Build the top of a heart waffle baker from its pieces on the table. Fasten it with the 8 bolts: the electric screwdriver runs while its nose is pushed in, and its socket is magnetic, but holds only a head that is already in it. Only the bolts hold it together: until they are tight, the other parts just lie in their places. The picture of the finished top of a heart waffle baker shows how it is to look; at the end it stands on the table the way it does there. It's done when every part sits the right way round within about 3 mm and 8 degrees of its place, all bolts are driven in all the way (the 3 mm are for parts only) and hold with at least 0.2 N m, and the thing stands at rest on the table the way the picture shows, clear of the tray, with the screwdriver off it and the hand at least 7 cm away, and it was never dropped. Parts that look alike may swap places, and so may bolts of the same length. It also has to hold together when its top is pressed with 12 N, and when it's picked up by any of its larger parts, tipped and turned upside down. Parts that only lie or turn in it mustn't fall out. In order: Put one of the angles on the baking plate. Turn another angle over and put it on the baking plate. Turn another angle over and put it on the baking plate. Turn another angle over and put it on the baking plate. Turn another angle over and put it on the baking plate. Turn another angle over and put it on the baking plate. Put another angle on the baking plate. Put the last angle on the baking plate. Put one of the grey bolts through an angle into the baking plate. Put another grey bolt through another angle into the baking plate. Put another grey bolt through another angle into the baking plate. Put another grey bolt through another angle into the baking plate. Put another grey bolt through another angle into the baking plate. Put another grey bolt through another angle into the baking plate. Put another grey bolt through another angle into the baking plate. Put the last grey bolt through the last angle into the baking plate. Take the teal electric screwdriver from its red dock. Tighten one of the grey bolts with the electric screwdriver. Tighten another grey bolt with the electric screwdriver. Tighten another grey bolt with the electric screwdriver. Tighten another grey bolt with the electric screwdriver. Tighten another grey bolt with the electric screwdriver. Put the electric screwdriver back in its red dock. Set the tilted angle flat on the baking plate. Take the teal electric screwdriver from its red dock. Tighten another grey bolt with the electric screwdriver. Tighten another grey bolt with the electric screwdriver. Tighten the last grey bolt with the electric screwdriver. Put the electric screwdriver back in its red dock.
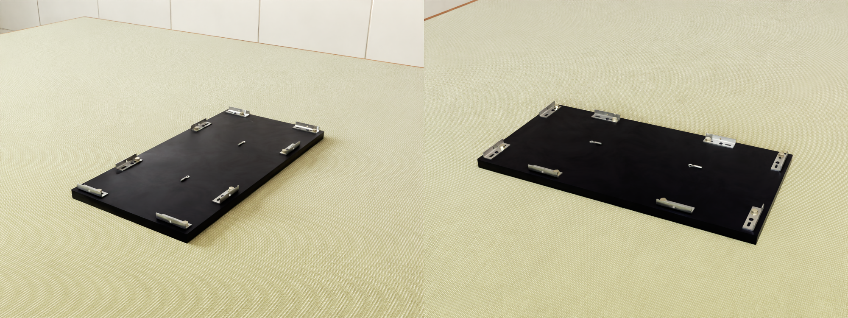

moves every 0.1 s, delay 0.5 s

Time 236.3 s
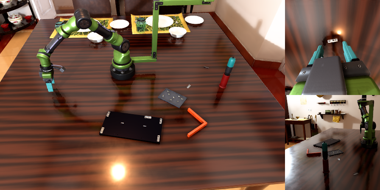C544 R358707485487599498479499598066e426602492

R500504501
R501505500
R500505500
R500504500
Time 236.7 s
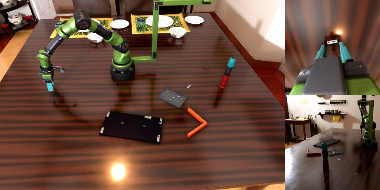C544 R358708485488599498479499598046e425603492

R500503500
R500502500
R500502500
R500502500
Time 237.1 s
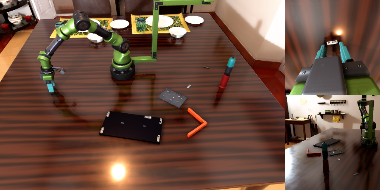C544 R358711485488599498480499598046e425604491

R500502500
R500502499
R500500500
hold
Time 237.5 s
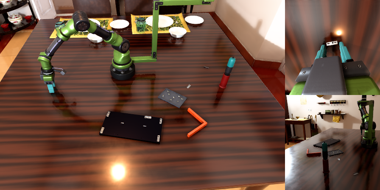C544 R358712485488599498480499598046e424605491

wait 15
R500500499500500500476
hold
hold
hold
hold
hold
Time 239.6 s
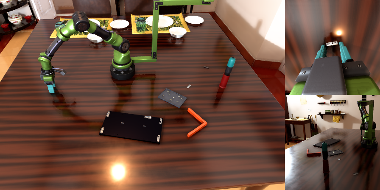C544 R358712485488599498480499598046e424605491

hold
hold
hold
hold
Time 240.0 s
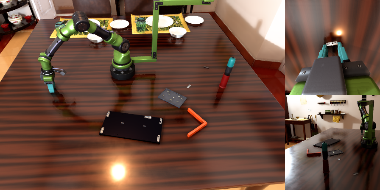C544 R358712485488599498480499598035e424605491

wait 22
R500498500
R501495500
R503488498500501499500
R507480496500502497500
R516479490501503493500
R527483482502505489500
R537490476503508485500
R544496470502510483500
R547499468501510482500
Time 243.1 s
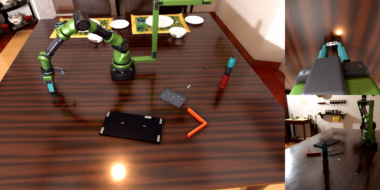C544 R358710484488599498480500598035e425604491

R548499469500510481500
R548499469500510481500
R547499468499510481500
R546499468498510481500
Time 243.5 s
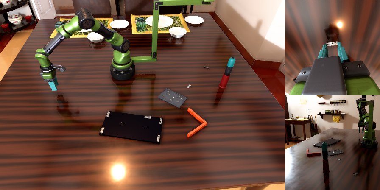C544 R367703479500600500486500599035e431602489

R547500467497510481500
R547499467497510482500
R546497467496510482500
R545496467495510482500
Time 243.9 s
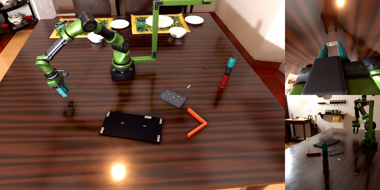C544 R388702465528596500502500600035e433603485

R544496467494510482500
R544495467494510482500
R544494466493510483500
R544496466492511483500
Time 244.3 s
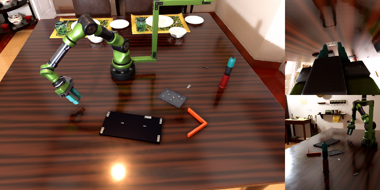C544 R412701448556582490519499598035e434606482

R544498466492511483500
R540498468492510485500
R535497472492508487500
R526499479494507490500
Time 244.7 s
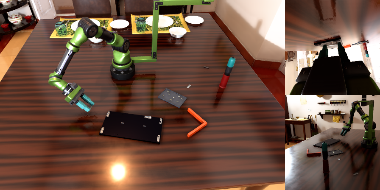C544 R429700435571566476532500595035e434608479

R516503486496505494500
R508510493497502497500e501512491
R503516497
R500515499
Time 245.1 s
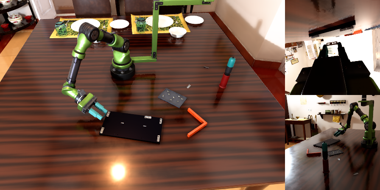C544 R451698418581539455548500587035e436611475

R499510500
R499505501
hold
hold
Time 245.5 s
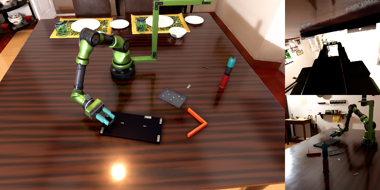C544 R459699412581527447555500584035e437616470

hold
hold
R500501500
R501502500
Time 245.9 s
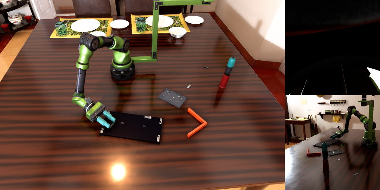C544 R460704411581526447555500584035e436620468

R501503500
R500503500
R500503500
R500503500
R499502500
R499502500
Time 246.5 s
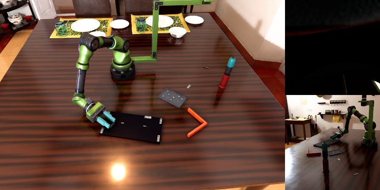C544 R460705412581526447555500584035e435620468

R500503500
R500500500
hold
hold
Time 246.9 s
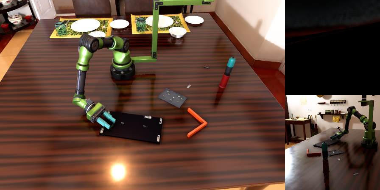C544 R460706412581526447554500584035e435621468

hold
hold
hold
hold
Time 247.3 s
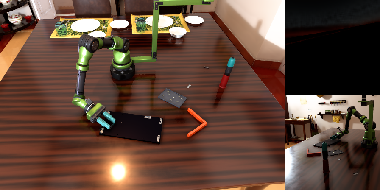C544 R460706412581526447554500584035e435621468

R501500500500500500515
hold
hold
hold
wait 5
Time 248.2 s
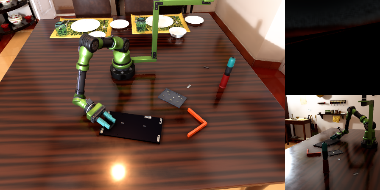C544 R460706412581526447555500584039e435621468

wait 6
R500498500
R500495500
R500491500501500501504
R500487500503500504500
R500490500507500510500
R501498500512500517500
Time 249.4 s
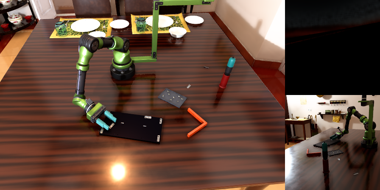C544 R460706412581526447555500584050e435621468

R503504500516500524500
R502507500519500529500
R500508500520500531500
R499506499521500531500
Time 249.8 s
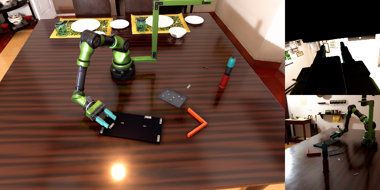C544 R460702412580530448555500584050e438617469

R498504499521500531500
R497503500520500531500
R497502500517501528500
R498502501514501522500
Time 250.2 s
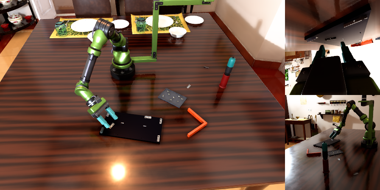C544 R460703412563566459554500584054e455605473

R499502501510500514500
R500503501505500507500
R500503501502500503500
hold
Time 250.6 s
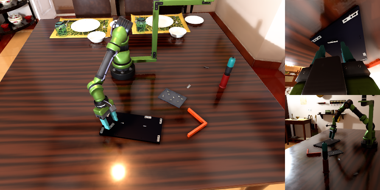C544 R459705411519598488554500584054e477604475

hold
hold
hold
hold
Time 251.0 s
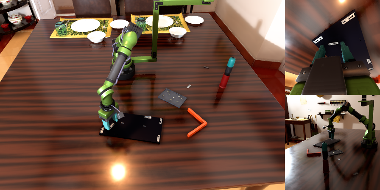C544 R459706411500600500555500584054e488610473

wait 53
R500500500500500500492
R500502501
R500505502
R500506502500501500500
R499505502
R500505501
R500505500
R500503500
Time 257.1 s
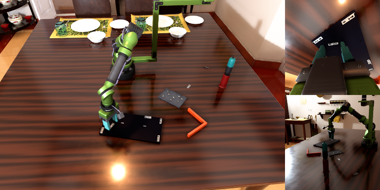C544 R459706412499600500555500584052e488610472

R500502499
R500502499
R500502499
R500502500
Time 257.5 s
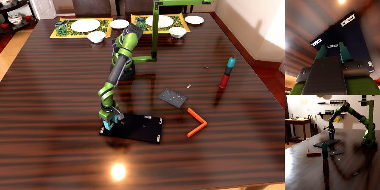C544 R459709412499600500555500583046e488611472

R500502500
R500503500
hold
R500500500
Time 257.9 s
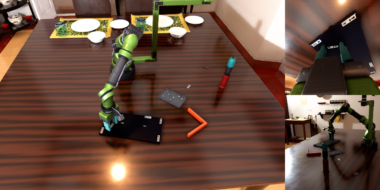C544 R459710412499600500555500583046e488612471

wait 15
R500500501500500500476
hold
R500500500
hold
hold
hold
hold
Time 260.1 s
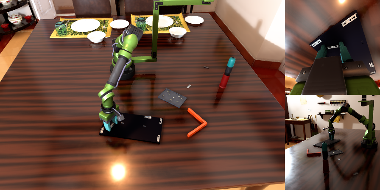C544 R459710412500600500555500583046e488612471

hold
hold
hold
hold
